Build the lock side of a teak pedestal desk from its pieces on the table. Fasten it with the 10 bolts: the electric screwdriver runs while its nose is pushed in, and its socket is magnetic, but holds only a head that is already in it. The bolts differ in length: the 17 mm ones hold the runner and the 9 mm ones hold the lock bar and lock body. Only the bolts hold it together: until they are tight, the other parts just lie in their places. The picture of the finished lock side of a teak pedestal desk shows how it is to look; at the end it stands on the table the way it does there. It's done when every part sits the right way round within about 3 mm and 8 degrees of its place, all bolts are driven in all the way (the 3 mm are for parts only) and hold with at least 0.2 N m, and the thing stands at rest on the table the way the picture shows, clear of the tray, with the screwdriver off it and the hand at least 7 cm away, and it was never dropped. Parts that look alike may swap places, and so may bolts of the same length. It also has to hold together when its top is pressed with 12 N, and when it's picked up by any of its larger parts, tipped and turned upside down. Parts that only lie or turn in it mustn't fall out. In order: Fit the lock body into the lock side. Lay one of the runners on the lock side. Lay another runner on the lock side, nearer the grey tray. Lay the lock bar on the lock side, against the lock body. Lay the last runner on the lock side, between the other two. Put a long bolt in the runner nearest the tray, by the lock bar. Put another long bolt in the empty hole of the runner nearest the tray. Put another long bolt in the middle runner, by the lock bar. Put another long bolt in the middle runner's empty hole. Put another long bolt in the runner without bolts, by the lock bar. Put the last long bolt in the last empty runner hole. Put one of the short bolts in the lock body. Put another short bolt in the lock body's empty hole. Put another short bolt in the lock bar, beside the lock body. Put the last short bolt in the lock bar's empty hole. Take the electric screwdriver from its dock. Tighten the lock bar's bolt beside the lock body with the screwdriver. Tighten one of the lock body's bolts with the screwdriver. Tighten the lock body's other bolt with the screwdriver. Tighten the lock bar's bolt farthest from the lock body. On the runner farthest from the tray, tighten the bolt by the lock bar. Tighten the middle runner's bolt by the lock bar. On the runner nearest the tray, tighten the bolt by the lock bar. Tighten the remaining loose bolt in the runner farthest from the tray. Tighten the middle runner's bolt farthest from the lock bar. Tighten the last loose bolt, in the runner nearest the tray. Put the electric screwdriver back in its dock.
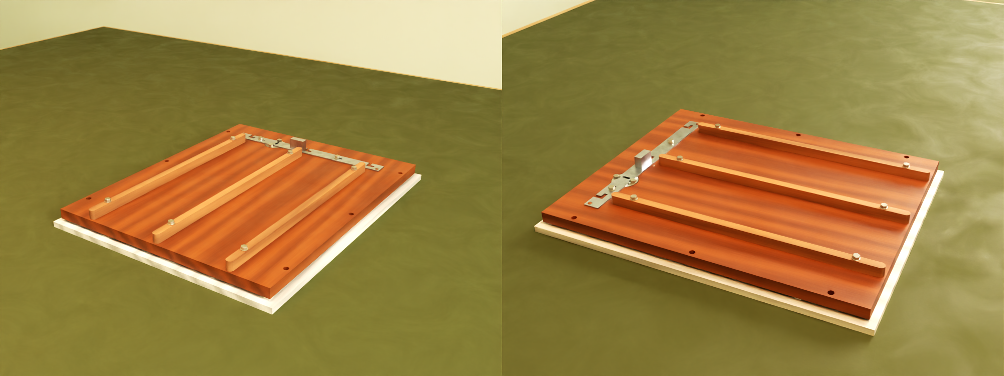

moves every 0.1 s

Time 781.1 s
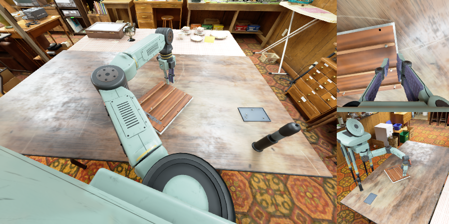C553 R500612400511599493573497569019e455557323 E519553

R544500482501522501500
R546502482500523501500
R546502481501523501500
R546502481501523500500
R546501481501523500500
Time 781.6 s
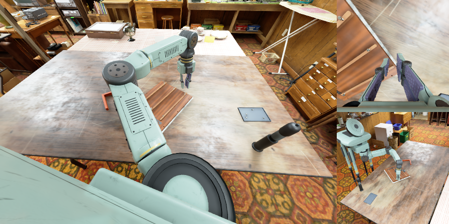C553 R527613389505600492596498529019e463556328 E519553

R545500482501523500500
R544500482501523500500
R545501481501523500500
R546502481501523500500
R546502482501523500500
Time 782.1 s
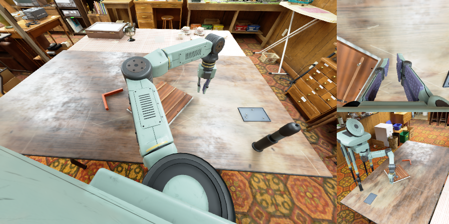C553 R551613380501600492599498487019e476556333 E519553

R546501482502523500500
R546501481502523500500
R546500481502523499500
R546501481501523499500
R546501481501523499500
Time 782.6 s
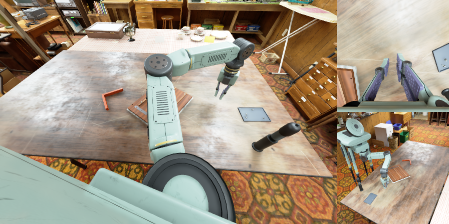C553 R576614370498600495585499447019e493556338 E519553

R546502481501523499500
R546502482502523499500
R546502483502523499500
R545501484501522499500
R547501483501523498500
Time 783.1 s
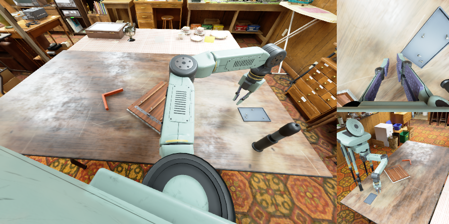C553 R600615361498600498555500417019e514558339 E519553

R545503483501522498500
R540507485501519498500
R535510486501515499500
R523512491501508499500
R512511495500503499500
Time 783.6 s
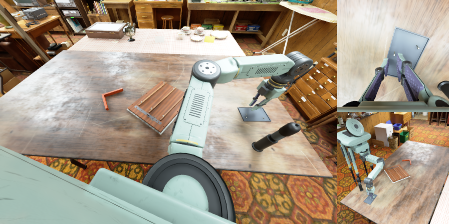C553 R620618354499600500528500404019e531561336 E519553

R504506499
R501502500
hold
hold
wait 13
R500500500500501500489
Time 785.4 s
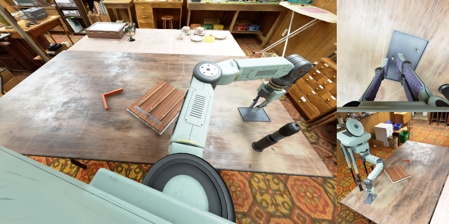C553 R621620353500600500527500404019e532562336 E519553

R499502500500504500500
R498503500500506500500
R498504501500506500500
R499505501500505500500
R500505500
